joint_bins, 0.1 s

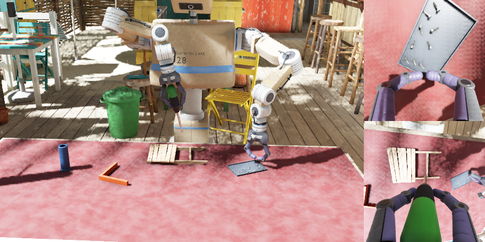R joints 117 13 -107 109 -59 19 99, 346 -64 266, 0 20 -98, 0 98 20, 28, tips 0 -22 146, 0 22 146. L joints 83 35 -116 87 -59 -6 -161, 388 299 29, 0 0 -100, -55 -83 0, 5, tips 0 11 130, 0 -10 131. Torso joints 538. Base. Camera 1936 49 828, -93 -5 -37, -5 100 0

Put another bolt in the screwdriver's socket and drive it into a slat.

128 128 128 128 128 128 128 26 128 128 128 128 129 129 128 128 128 128 128 128 128 10 128 128 128 128 128 128 128 128 128 128
